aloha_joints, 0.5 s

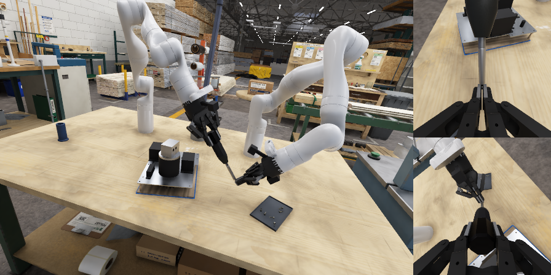R joints 24 40 -27 79 -14 41 26, 470 188 228, -1 58 -82, 86 -42 -30, 34. L joints -42 49 -23 104 -31 54 137, 470 317 87, 0 -72 -70, -100 0 0, 2. Camera 1110 328 501, -89 -22 -39, -28 95 10
[-0.728, 0.860, -0.393, 1.807, -0.532, 0.948, 2.392, 0.02, 0.426, 0.700, -0.467, 1.376, -0.244, 0.712, 0.455, 0.40]

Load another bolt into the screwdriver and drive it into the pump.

[-0.728, 0.860, -0.393, 1.807, -0.533, 0.948, 2.392, 0.00, 0.437, 0.698, -0.450, 1.378, -0.263, 0.708, 0.398, 0.28]
